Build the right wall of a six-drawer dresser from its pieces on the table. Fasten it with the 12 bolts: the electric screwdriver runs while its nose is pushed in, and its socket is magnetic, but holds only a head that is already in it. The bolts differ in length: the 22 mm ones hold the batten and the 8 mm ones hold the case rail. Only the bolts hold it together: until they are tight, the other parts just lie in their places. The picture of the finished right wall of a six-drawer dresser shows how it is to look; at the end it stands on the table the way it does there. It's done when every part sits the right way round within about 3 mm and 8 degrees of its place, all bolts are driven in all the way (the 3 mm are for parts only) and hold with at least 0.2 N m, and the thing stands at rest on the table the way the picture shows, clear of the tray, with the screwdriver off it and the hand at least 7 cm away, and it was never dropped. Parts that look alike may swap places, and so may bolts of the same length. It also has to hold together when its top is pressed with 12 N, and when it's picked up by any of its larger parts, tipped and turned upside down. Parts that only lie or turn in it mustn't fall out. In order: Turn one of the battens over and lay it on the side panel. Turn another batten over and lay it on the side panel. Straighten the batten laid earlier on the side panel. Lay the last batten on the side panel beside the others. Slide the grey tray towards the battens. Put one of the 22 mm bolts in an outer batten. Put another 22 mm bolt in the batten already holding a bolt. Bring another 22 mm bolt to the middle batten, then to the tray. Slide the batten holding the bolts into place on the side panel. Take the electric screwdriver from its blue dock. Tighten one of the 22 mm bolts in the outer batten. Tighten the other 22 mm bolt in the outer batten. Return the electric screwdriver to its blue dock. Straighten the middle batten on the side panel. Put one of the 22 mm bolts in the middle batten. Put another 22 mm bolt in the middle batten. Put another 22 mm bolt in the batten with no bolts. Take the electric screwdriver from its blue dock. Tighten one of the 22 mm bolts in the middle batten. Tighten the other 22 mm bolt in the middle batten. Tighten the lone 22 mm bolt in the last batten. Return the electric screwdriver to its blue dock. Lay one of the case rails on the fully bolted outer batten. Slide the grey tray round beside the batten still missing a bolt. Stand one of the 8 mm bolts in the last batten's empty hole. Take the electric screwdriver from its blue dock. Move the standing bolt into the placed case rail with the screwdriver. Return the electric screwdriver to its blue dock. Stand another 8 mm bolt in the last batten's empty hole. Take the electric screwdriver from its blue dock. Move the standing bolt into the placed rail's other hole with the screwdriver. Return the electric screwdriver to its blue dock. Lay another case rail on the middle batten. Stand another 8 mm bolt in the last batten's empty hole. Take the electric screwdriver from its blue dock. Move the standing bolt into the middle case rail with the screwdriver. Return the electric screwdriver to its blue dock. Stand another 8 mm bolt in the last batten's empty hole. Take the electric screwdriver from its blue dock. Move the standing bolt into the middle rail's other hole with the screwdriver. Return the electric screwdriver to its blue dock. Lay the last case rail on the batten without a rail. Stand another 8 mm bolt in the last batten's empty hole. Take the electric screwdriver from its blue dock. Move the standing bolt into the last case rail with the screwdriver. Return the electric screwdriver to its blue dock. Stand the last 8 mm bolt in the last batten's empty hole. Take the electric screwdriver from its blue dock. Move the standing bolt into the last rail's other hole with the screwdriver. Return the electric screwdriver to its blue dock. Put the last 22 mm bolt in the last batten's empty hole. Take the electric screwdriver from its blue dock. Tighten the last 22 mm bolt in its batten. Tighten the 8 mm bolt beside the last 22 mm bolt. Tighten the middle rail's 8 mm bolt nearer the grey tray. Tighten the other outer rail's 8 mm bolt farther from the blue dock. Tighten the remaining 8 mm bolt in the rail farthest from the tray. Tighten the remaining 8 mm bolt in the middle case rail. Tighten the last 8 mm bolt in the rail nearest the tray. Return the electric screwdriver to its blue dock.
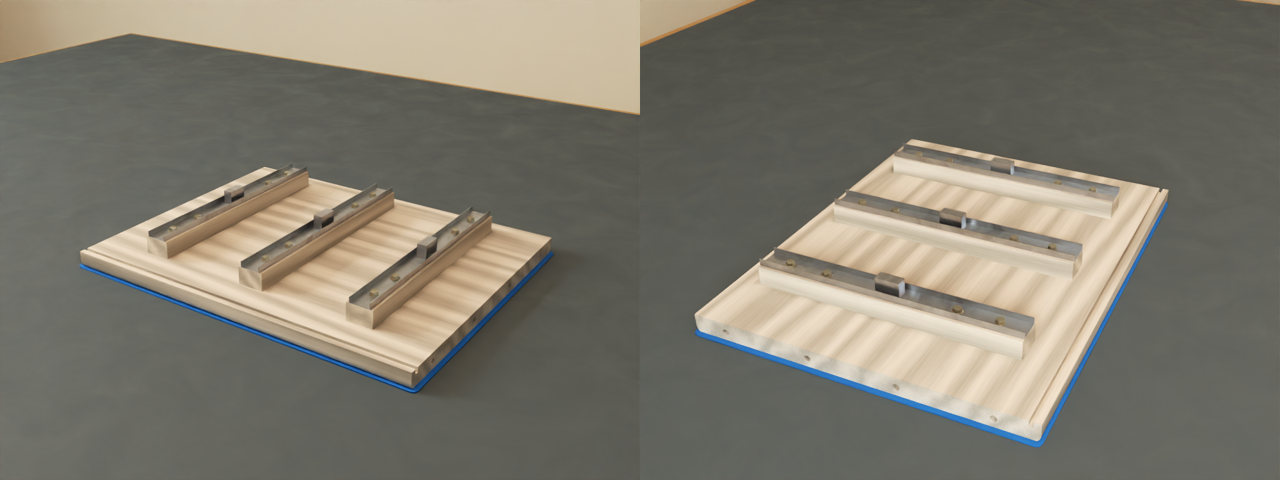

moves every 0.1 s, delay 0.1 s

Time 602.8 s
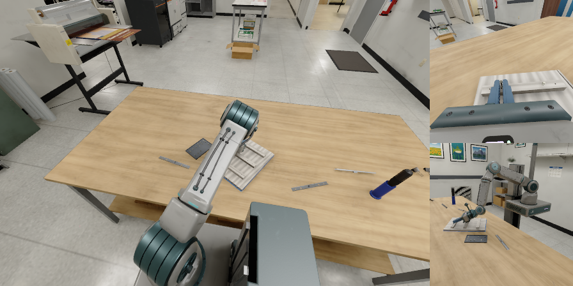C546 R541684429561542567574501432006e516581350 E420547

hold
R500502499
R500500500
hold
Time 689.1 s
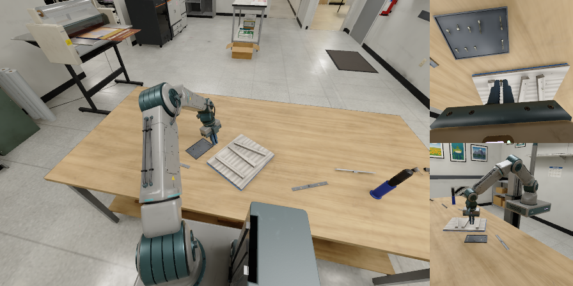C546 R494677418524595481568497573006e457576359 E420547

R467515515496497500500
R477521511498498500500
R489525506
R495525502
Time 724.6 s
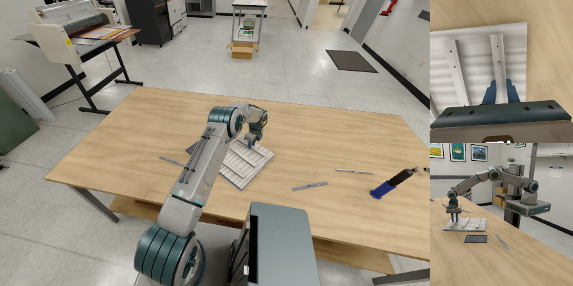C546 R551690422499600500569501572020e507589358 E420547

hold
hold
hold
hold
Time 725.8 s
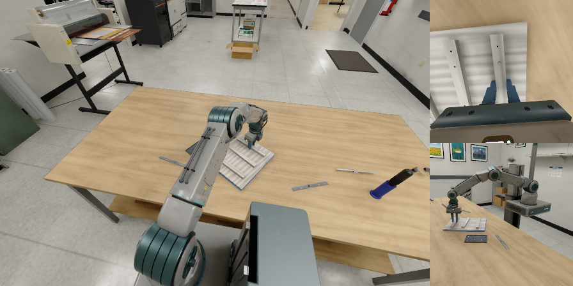C546 R551690422499600500569501572020e507589358 E420547

hold
hold
hold
hold
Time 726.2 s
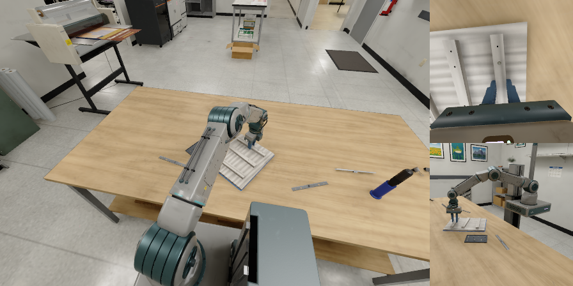C546 R551690422499600500569501572020e507589358 E420547

hold
hold
hold
hold
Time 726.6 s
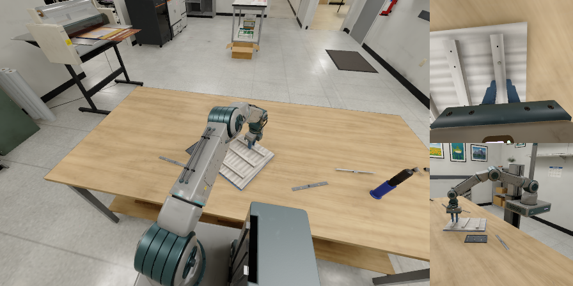C546 R551690422499600500569501572020e507589358 E420547

hold
hold
hold
hold
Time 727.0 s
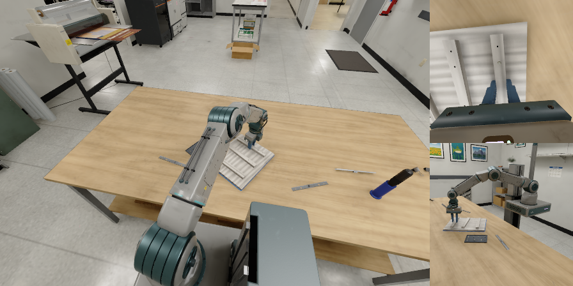C546 R551690422499600500569501572020e507589358 E420547

hold
hold
hold
hold
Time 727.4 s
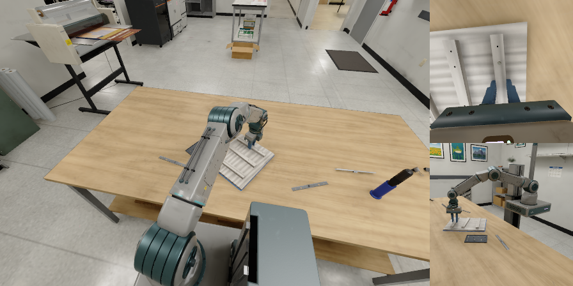C546 R551690422499600500569501572020e507589358 E420547

hold
hold
hold
hold
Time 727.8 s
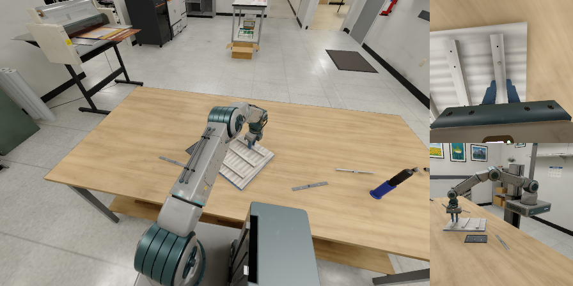C546 R551690422499600500569501572020e507589358 E420547

hold
hold
hold
hold
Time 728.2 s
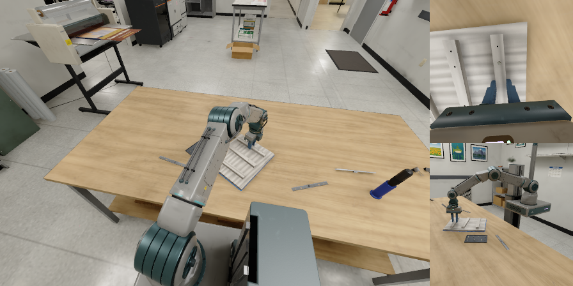C546 R551690422499600500569501572020e507589358 E420547

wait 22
R500501499
R500502499
hold
R500501500
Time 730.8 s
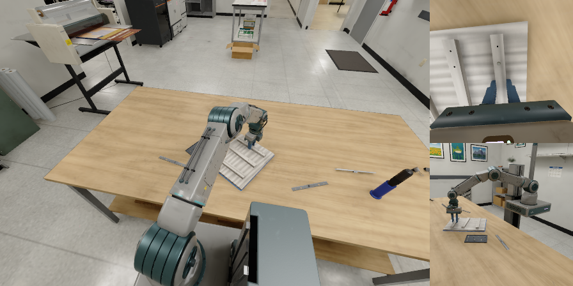C546 R551690421499600500569501572020e507589358 E420547

R500501500
R500501500
R500501500
R500501500
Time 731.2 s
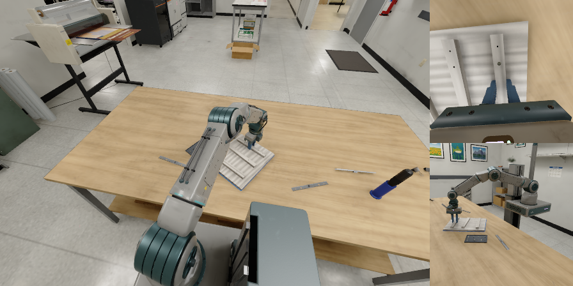C546 R551690422499600500569501572020e507590358 E420547

hold
R500502500
R500503499
R500500500
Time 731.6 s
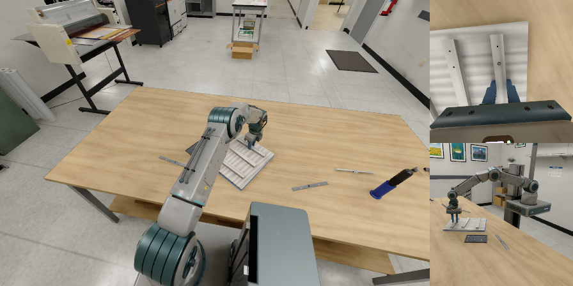C546 R551691422499600500569501572020e507590359 E420547

hold
hold
hold
hold
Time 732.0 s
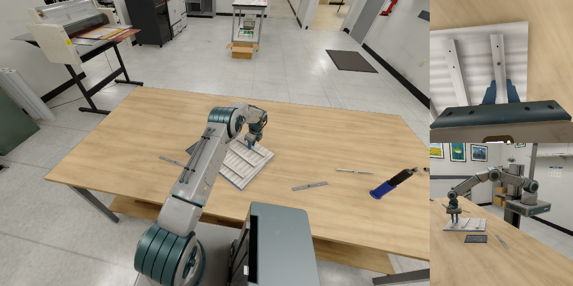C546 R551690422499600500569501572020e507590358 E420547

hold
hold
hold
hold
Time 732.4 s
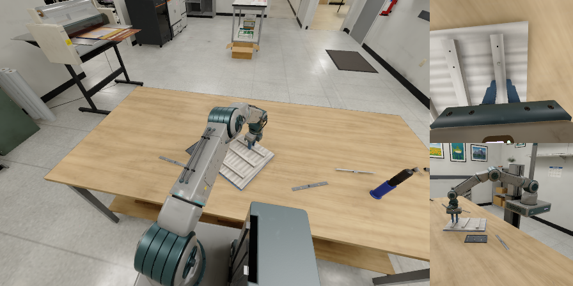C546 R551690422499600500569501572020e507590358 E420547

hold
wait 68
R500500500500500500519
hold
hold
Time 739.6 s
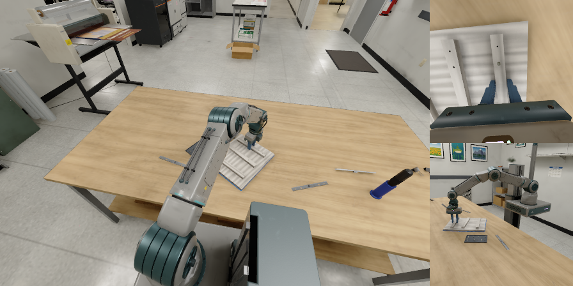C546 R551691422499600500569501572039e507590358 E420547

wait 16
R500499499
R500495499
R500490500
R500483500
